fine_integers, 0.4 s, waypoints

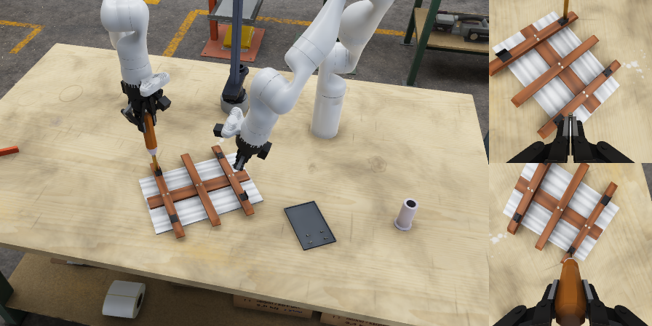R 392 -152 224, 0 0 -100, 92 -40 0, 30. L 425 115 153, -17 -29 -94, -98 12 14, 2. Camera 1254 307 1014, -69 -15 -71, -21 98 0
39186,-15209,22430,-26270,-17183,15,3046,42452,11539,15287,18869,-20804,1486,174

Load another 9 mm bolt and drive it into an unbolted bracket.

39092,-15234,22041,-26275,-17185,61,0,39654,2359,13706,15292,-22129,2870,0
